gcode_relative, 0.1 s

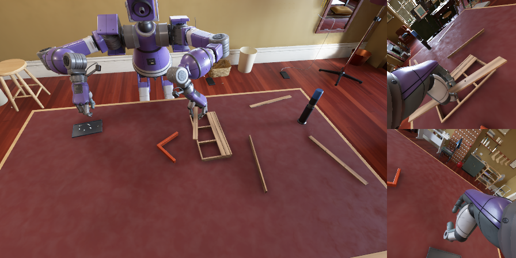R 513 -272 179, 0 3 -100, 100 -2 0, 16, tips 17 25 106, 17 68 108, 7 43 74, -10 40 66. L 571 197 147, -2 -12 -99, -19 -98 12, 15, tips 15 -32 124, 24 -62 125, 6 -62 125, -10 -44 56. Base. Camera 1247 61 789, -67 13 -73, 17 99 2

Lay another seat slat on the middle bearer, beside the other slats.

T1 G91 G1 X-0.2 Y-0.5 Z-0.6 A-0.3 B0.1 C0.2 S15.9
T2 G91 G1 X2.6 Y9.0 Z-8.8 A4.0 B-0.2 C1.6 S0.3
